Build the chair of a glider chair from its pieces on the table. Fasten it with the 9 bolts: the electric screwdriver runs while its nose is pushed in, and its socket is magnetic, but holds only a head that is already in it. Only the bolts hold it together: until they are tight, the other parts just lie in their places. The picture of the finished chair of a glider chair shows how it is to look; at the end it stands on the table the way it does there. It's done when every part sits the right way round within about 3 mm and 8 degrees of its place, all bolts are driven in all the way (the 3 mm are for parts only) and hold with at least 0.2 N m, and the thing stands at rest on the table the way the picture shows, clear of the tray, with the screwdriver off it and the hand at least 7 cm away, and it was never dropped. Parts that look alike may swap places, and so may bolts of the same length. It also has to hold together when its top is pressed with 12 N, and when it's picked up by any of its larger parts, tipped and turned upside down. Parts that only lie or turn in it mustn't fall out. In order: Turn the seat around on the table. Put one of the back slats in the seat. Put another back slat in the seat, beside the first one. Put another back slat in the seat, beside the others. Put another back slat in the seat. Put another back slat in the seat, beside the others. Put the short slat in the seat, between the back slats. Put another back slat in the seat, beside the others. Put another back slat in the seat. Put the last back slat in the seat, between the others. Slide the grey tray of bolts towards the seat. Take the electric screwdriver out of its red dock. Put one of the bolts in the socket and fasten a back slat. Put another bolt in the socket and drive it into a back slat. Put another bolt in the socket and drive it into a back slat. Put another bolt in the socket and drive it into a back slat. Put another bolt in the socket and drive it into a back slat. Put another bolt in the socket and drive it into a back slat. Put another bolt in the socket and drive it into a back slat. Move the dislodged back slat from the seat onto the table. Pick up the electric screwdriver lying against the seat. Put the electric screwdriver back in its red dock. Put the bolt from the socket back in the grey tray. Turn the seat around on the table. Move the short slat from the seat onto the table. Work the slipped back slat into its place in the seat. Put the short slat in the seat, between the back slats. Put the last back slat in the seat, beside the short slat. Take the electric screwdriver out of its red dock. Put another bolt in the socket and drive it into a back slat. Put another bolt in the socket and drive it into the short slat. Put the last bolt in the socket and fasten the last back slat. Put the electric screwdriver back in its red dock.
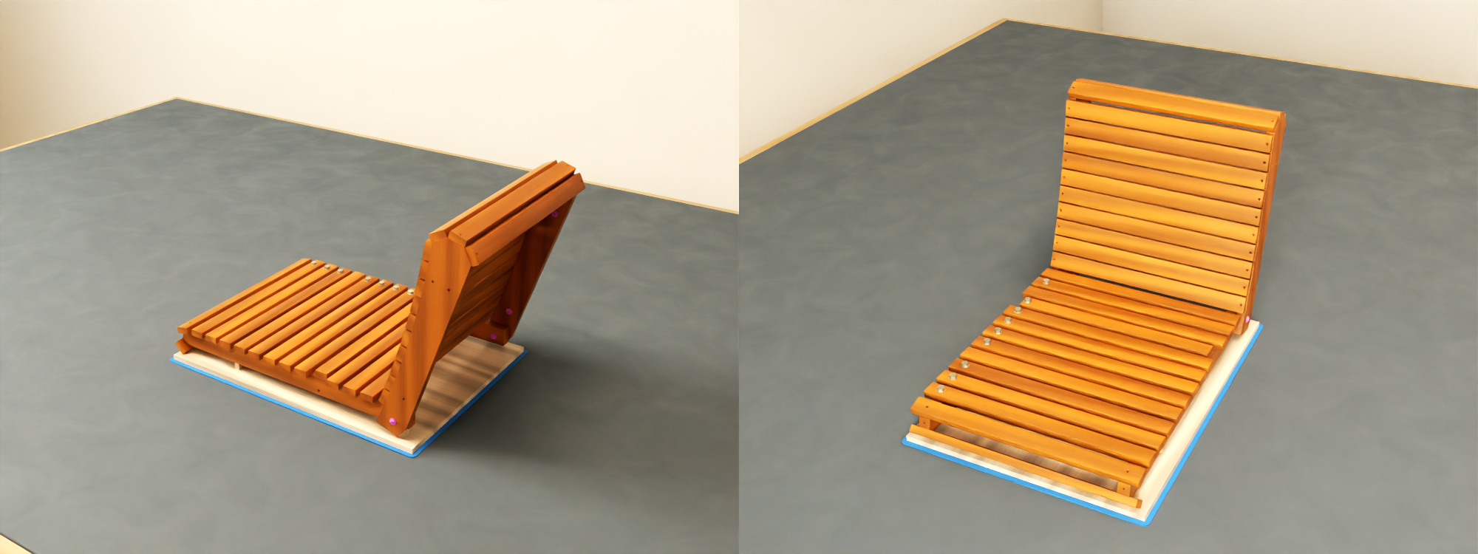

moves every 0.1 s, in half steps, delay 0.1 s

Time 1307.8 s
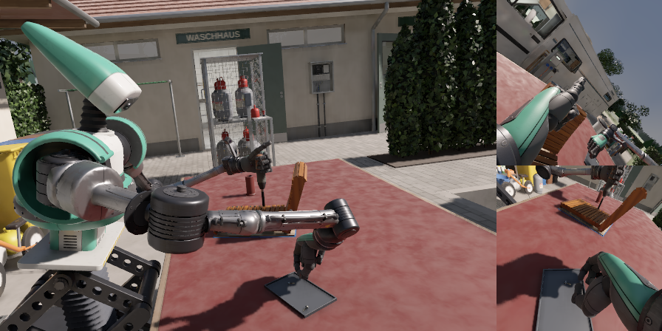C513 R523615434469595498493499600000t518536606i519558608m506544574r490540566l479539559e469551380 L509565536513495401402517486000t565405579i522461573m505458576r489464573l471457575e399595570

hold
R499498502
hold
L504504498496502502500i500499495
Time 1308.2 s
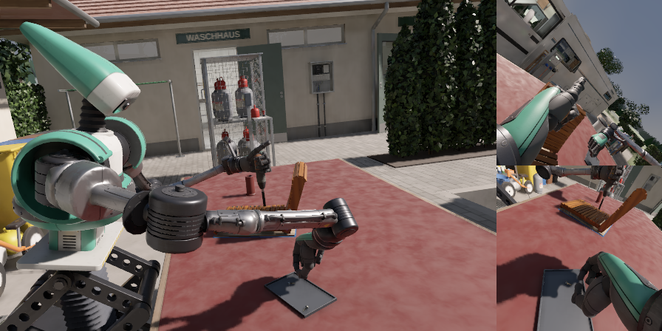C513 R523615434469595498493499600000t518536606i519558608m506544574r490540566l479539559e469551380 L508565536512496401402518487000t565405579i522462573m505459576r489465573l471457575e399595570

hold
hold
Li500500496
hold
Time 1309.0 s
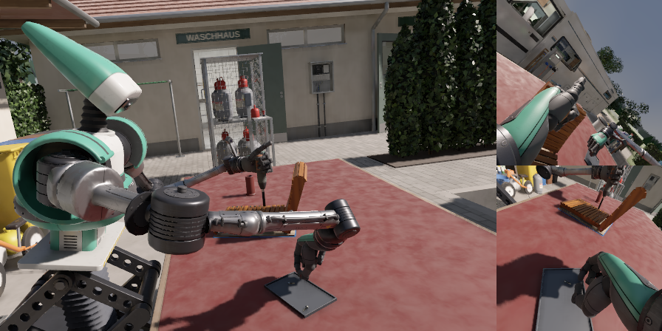C513 R523615434469595498493499600000t518536606i519558608m506544574r490540566l479539559e469551380 L509565535512497401402517488000t565405579i522463573m505459576r489464573l471457574e399595570

Li500499495l501501498
hold
hold
hold
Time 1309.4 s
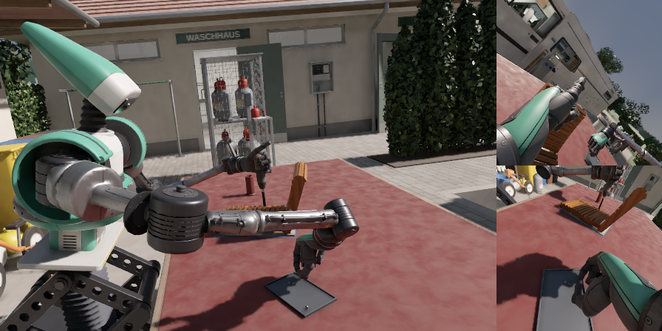C513 R523615434469595498493499600000t518536606i519558608m506544574r490540566l479539559e469551380 L509565535512496401402518487000t565405579i522463573m505459576r489464573l472458574e399595570

hold
hold
hold
L502504501
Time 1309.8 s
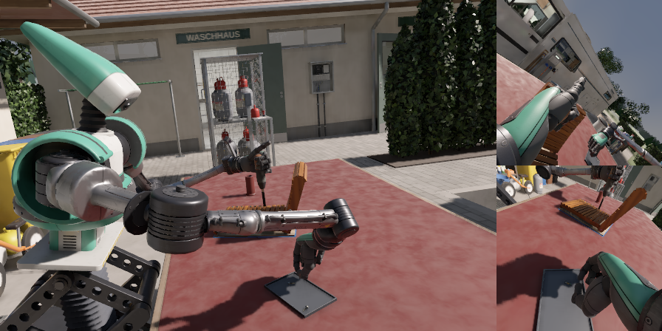C513 R523615434469595498493499600000t518536606i519558608m506544574r490540566l479539559e469551380 L508565535512496401402518487000t565405579i522463573m505459576r489464573l472458574e399595570

hold
hold
hold
hold
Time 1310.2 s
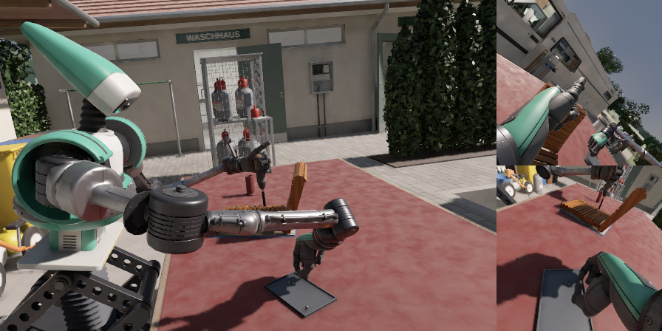C513 R523615434469595498493499600000t518536606i519558608m506544574r490540566l479539559e469551380 L508565535512496401402518487000t565405579i522463573m505459576r489464573l472458574e399595570

hold
hold
hold
hold
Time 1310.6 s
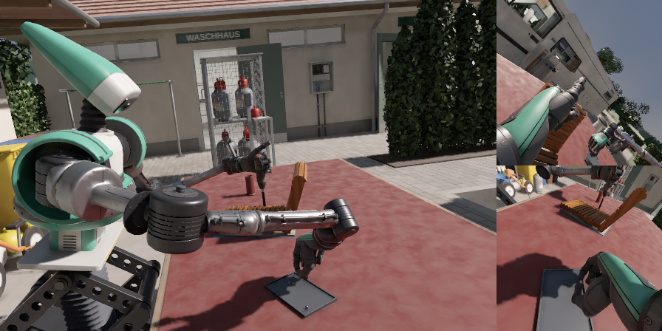C513 R523615434469595498493499600000t518536606i519558608m506544574r490540566l479539559e469551380 L508565535512496401402518487000t565405579i522463573m505459576r489464573l472458574e399595570

hold
hold
hold
hold
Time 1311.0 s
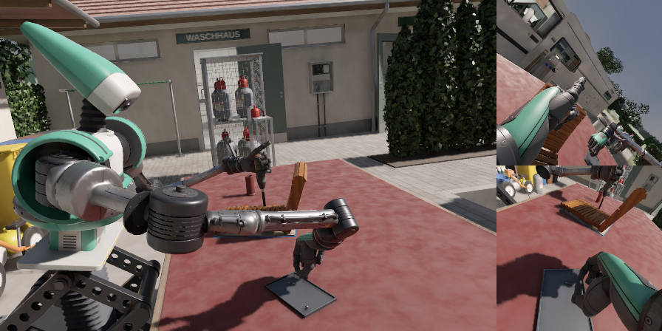C513 R523615434469595498493499600000t518536606i519558608m506544574r490540566l479539559e469551380 L508565535512496401402518487000t565405579i522463572m505459576r489464573l472458574e399595570

hold
hold
hold
hold
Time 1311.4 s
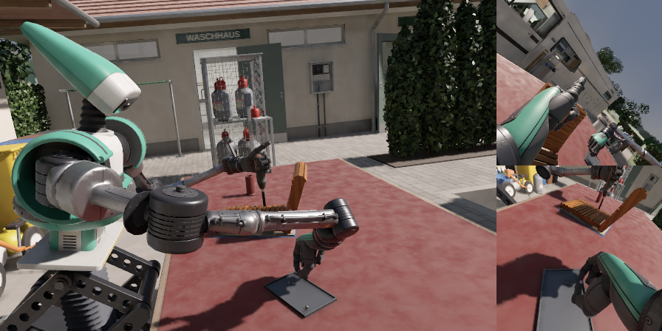C513 R523615434469595498493499600000t518536606i519558608m506544574r490540566l479539559e469551380 L508565535512496401402518487000t565405579i522463572m505459576r489464573l472458574e399595570

hold
hold
hold
Li500499495
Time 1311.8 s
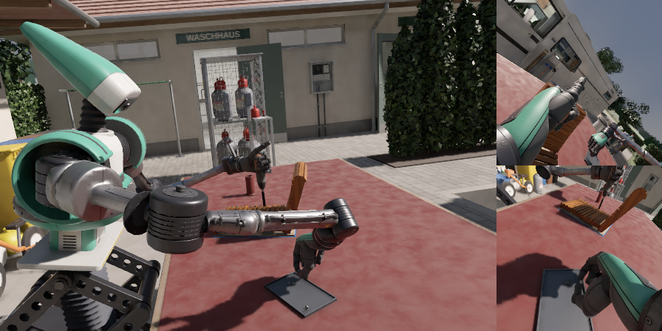C513 R523615434469595498493499600000t518536606i519558608m506544574r490540566l479539559e469551380 L508565536512496401402517487000t565405579i522463572m505459576r489464573l472458574e399595570

hold
L502506501
hold
hold
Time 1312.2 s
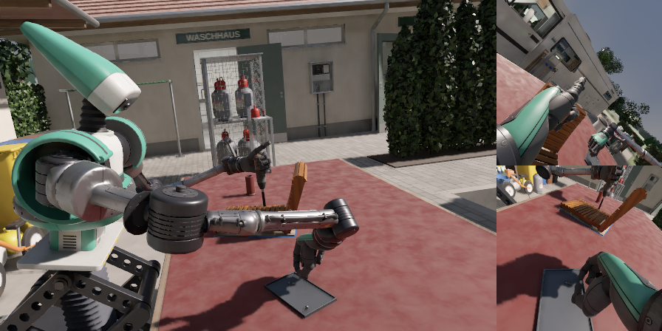C513 R523615434469595498493499600000t518536606i519558608m506544574r490540566l479539559e469551380 L508565536512496401402517487000t565405580i522463572m505459576r489464573l472458574e399595570

L502506501
L503506499
hold
hold
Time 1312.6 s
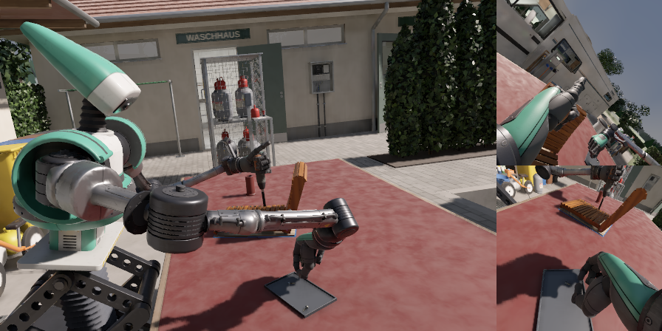C513 R523615434469595498493499600000t518536606i519558608m506544574r490540566l479539559e469551380 L508565536513495401402517486000t566405580i522464572m505459576r489464573l472458574e398596570

Li500499495m500500496
hold
hold
hold
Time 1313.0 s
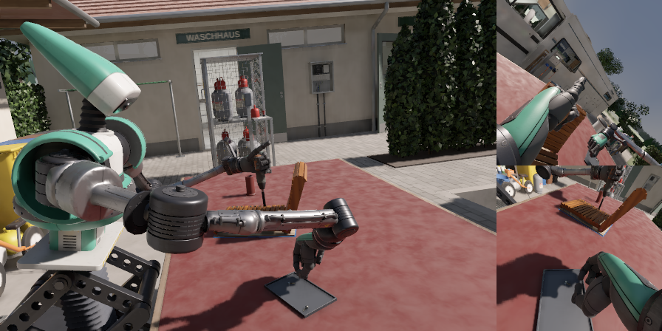C513 R523615434469595498493499600000t518536606i519558608m506544574r490540566l479539559e469551380 L508565536513495401402517487000t566405579i522464572m505460575r489465573l472458574e398595570

hold
hold
L503506495
hold
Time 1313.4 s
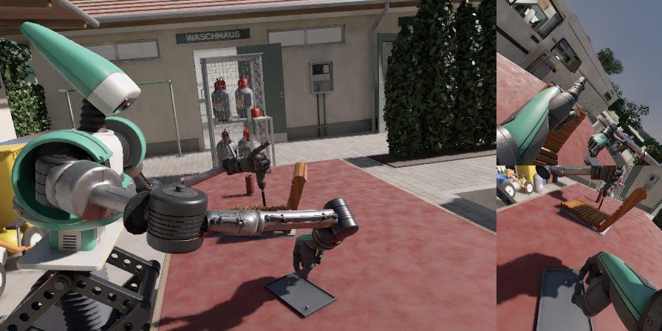C513 R523615434469595498493499600000t518536606i519558608m506544574r490540566l479539559e469551380 L508565536513495401402517487000t566405579i522464572m505460575r489465573l472458574e398595570

hold
hold
hold
hold
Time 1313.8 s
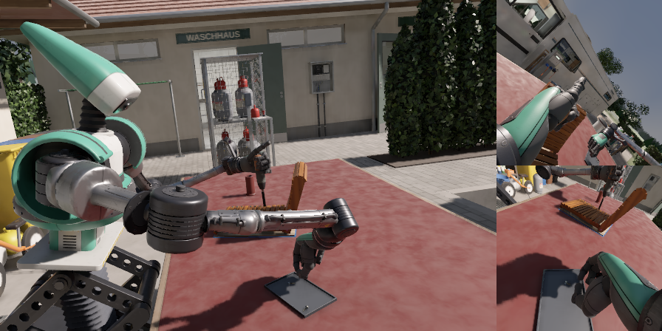C513 R523615434469595498493499600000t518536606i519558608m506544574r490540566l479539559e469551380 L508565536513496401402517487000t566405579i522464572m505460575r489465573l472458574e398595570

hold
hold
L502504497
R496504499 L502494497499502502500
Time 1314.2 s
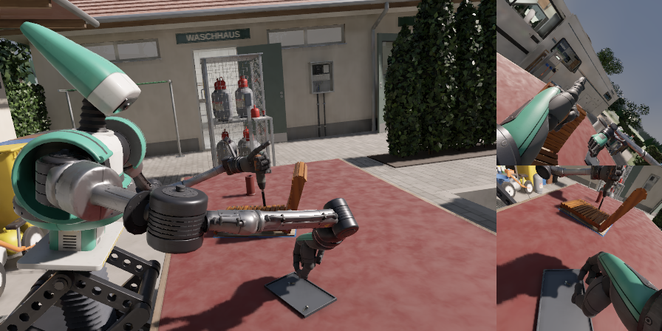C513 R523615434469595498493499600000t518536606i519558608m506544574r490540566l479539559e469551380 L508565536513496401402517487000t566405579i522464572m505460575r489465573l472458574e398595570

R491508499499500502500 L501480498502502501500i500499495
R487510498 L498462499502502501500
R487510498 L498444499e508476524
R485512497 L498448499
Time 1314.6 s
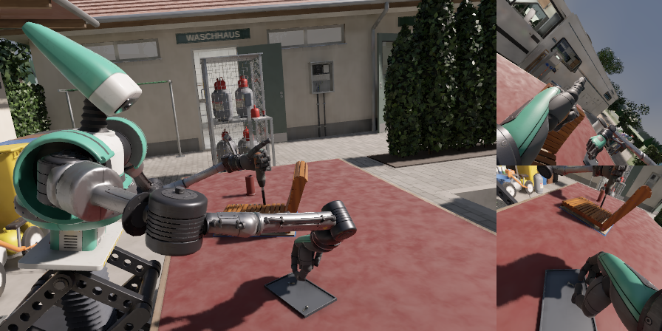C513 R521616434468595498493500600000t518536606i519558608m506544574r490540566l479539559e468551379 L509562536512496401402517487000t565405579i522464571m505460575r489465573l472458574e399595571

R487516498 L497464501
R491516499 L497484501
R497514498
hold
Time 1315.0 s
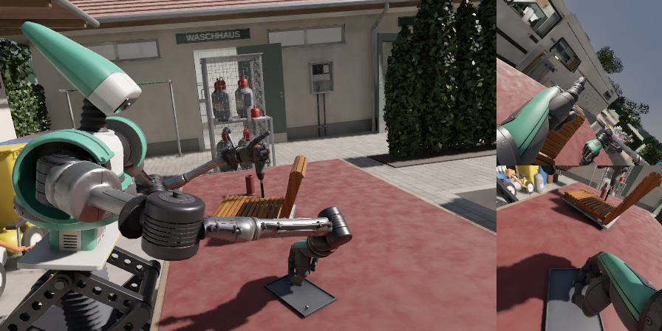C513 R519619434468595498493500600000t518536606i519558608m506544574r490540566l479539559e467552378 L508556536512496401402516488000t565405579i522464571m505460575r489465573l472458574e400591574

R498502499
hold
hold
hold
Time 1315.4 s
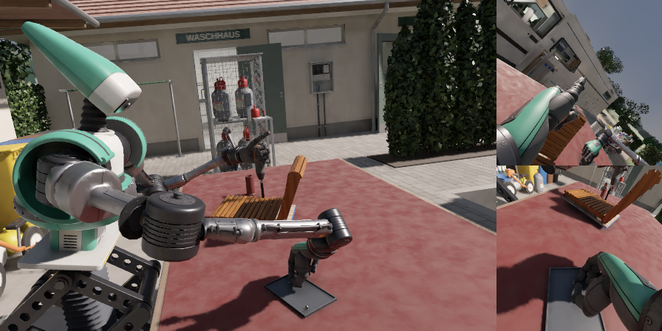C513 R519620434468595498493500600000t518536606i519558608m506544574r490540566l479539559e467553378 L508556536512496401402517488000t565405579i522464571m505460575r489465573l472458574e400591574

hold
hold
hold
hold
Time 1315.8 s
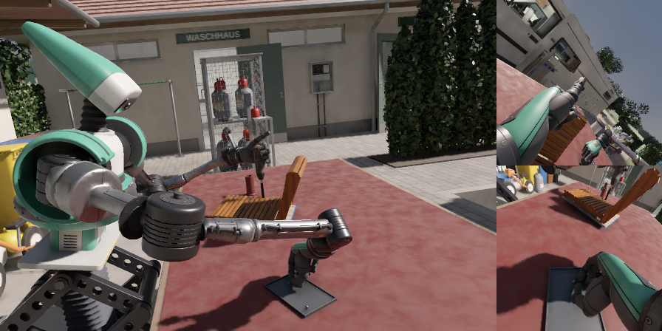C513 R519620434468595498493500600000t518536606i519558608m506544574r490540566l479539559e467553378 L508556536512496401402517488000t565405579i522464571m505460575r489465573l472458574e400592574

L498498499
L498500499
L498502499
L498502499
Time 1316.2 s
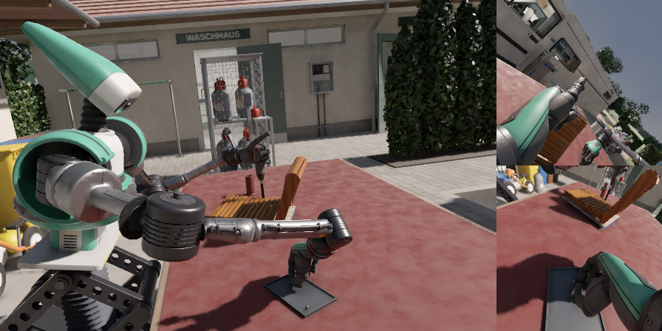C513 R519620434468595498493500600000t518536606i519558608m506544574r490540566l479539559e467553378 L509557536512496401402517488000t565405579i522464571m505460575r489465573l472458574e400592574

L498504499
L498502499
L498502499
L498502499
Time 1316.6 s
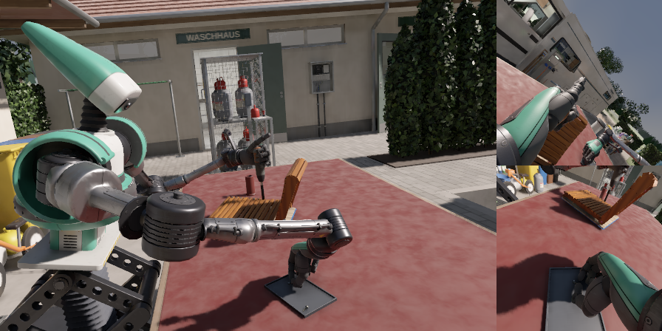C513 R519620434468595498493500600000t518536606i519558608m506544574r490540566l479539559e467553378 L509558536512496401402517488000t565405579i522464571m505460575r489465573l472458574e399592573

L498502499
L498502499
L498502499
L498502499
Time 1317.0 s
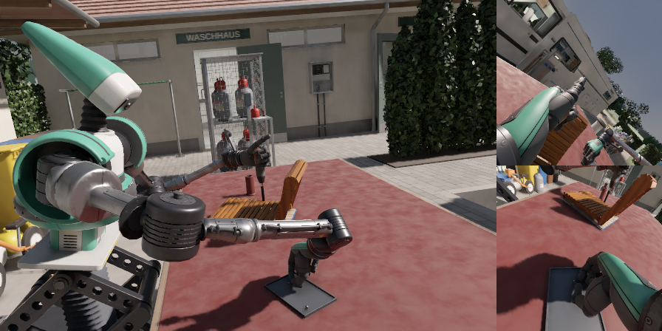C513 R519620434468595498493500600000t518536606i519558608m506544574r490540566l479539559e467553378 L509560536512496401402517488000t565405579i522464571m505460575r489465573l472458574e399593573

L498502499
L497502501
L497502501i500499495
L498502499
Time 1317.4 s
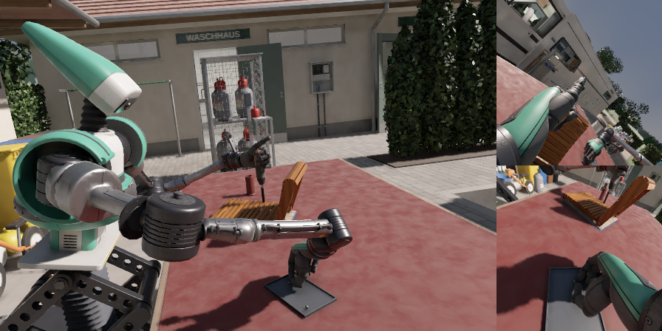C513 R519620434468595498493500600000t518536606i519558608m506544574r490540566l479539559e467553378 L509561536512496401402517488000t565405579i522464571m505460575r489465573l472458574e399593572

L497502498
L497502498
L498502499
L499502497
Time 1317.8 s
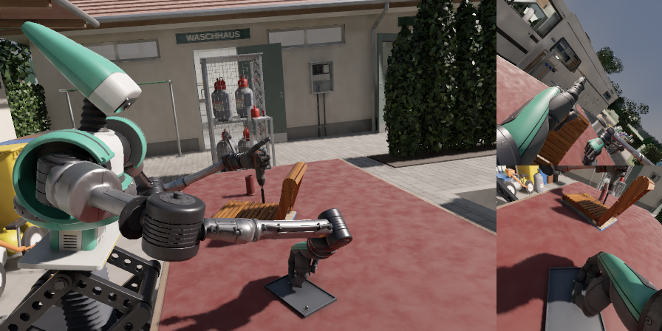C513 R519620434468595498493500600000t518536606i519558608m506544574r490540566l479539559e467553378 L508562536512496401402517488000t565405579i522464571m505460575r489465573l472458574e399594572

L499504497i500499495
L499504497
L498504499
L498502499
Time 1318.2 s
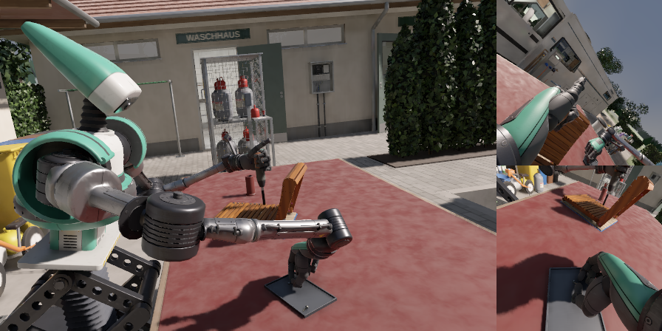C513 R519620434468595498493500600000t518536606i519558608m506544574r490540566l479539559e467553378 L509563536512496401402517488000t565405579i522465571m505460575r489465573l472458574e399594571

L498504499
L499504497i500499495m500500496
L499504497
L499504497
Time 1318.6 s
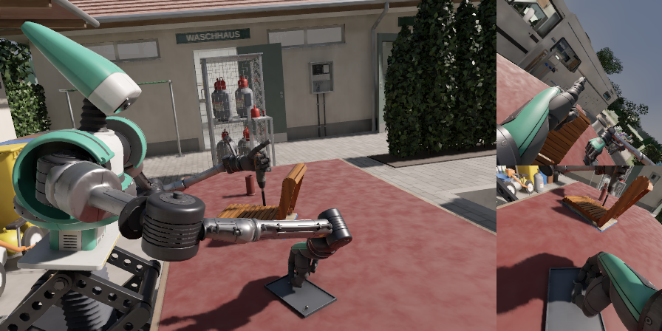C513 R519620434468595498493500600000t518536606i519558608m506544574r490540566l479539559e467553378 L508564536512495401402517487000t565405579i522465570m505460575r489465573l472458574e399595571

L499506497
L499506497m500500496
L499508497
L501510498i500499495
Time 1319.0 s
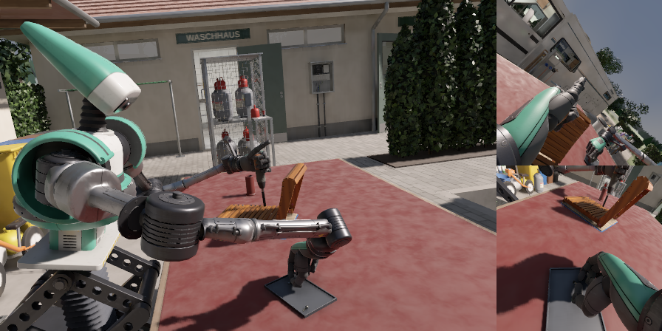C513 R519620434469595498493500600000t518536606i519558608m506544574r490540566l479539559e467553378 L508565536512496401402518487000t565405579i522465570m505460575r489465573l472458574e398595570

L501512498
L501512498
L501498498502500501500
hold
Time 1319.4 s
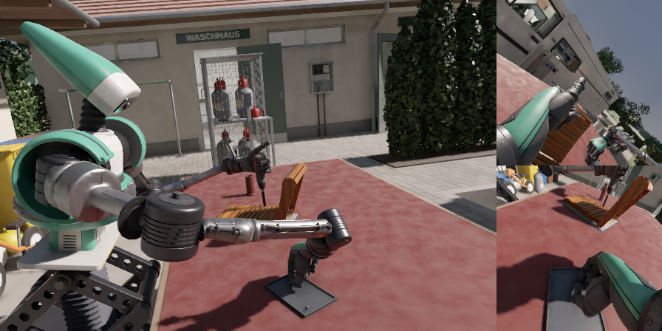C513 R519620434469595498493500600000t518536606i519558608m506544574r490540566l479539559e467553378 L508565536513496401402518487000t566405580i522465570m505460575r489464573l472457574e398595570

hold
Lm500500496
hold
hold
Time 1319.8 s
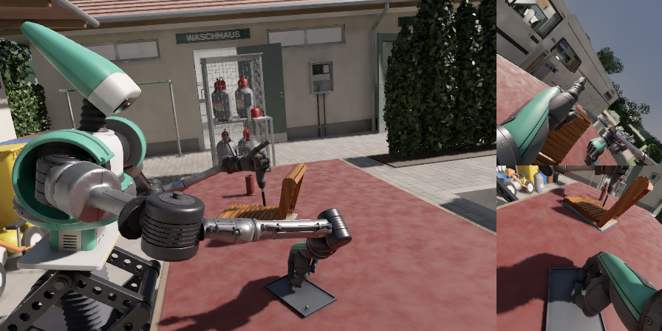C513 R519620434469595498493500600000t518536606i519558608m506544574r490540566l479539559e467553378 L508565536513497401402518487000t565405579i522465570m505461575r489465573l472458574e398595571

hold
Lm500500495
hold
hold
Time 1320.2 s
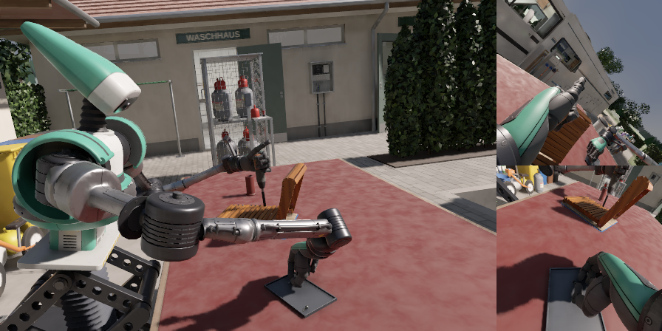C513 R519620434469595498493500600000t518536606i519558608m506544574r490540566l479539559e467553378 L508565536512497401402518487000t565405579i522465570m505461575r489465573l472458574e398595571

Li500499495
hold
hold
hold
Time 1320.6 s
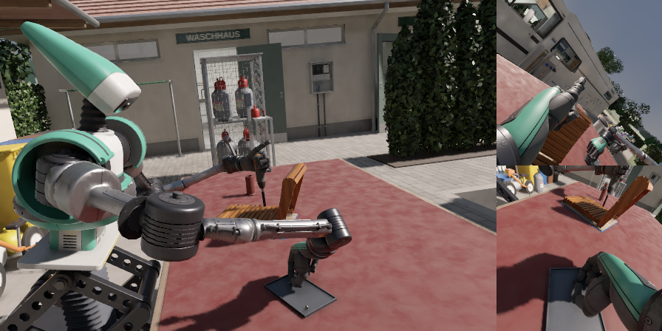C513 R519620434469595498493500600000t518536606i519558608m506544574r490540566l479539559e467553378 L508565536512497401402517487000t565405579i522466569m505461574r489465573l472458574e398595571

hold
hold
hold
hold
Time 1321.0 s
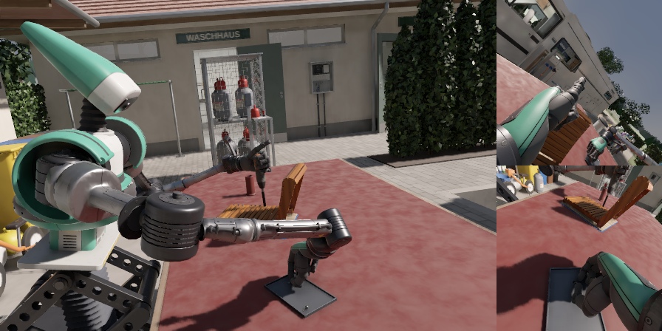C513 R519620434469595498493500600000t518536606i519558608m506544574r490540566l479539559e467553378 L508565536512497401402517487000t565405579i522466569m505461574r489465573l472458574e398595571

hold
hold
hold
hold
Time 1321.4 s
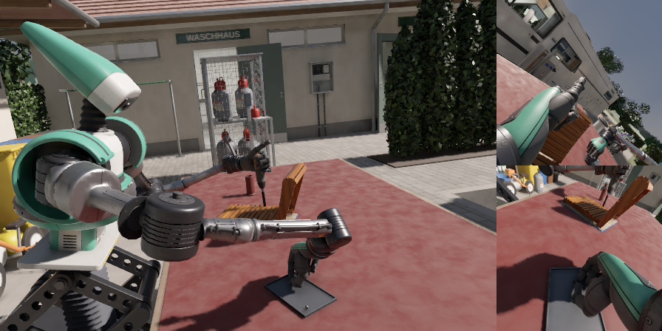C513 R519620434469595498493500600000t518536606i519558608m506544574r490540566l479539559e467553378 L508565536512497401402517487000t565405579i522466569m505461574r489465573l472458574e398595571

Li500498495
hold
hold
hold
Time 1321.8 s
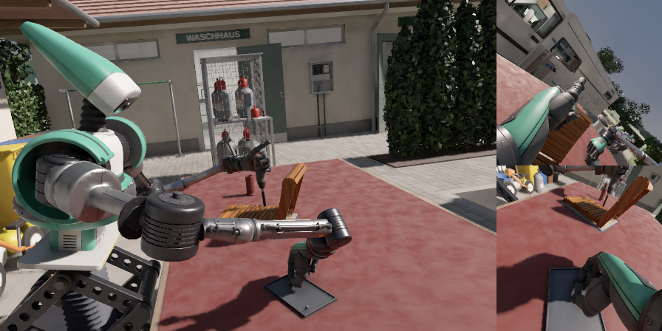C513 R519620434469595498493500600000t518536606i519558608m506544574r490540566l479539559e467553378 L508565536512497401402517487000t565405579i522466569m505461574r489465573l472458574e398595571

hold
hold
hold
hold
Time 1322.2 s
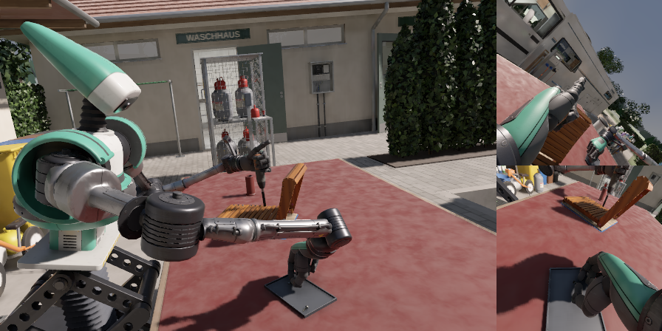C513 R519620434469595498493500600000t518536606i519558608m506544574r490540566l479539559e467553378 L508565536512497401402517487000t565405579i522466569m505461574r489465573l472458574e398595571

hold
hold
hold
hold
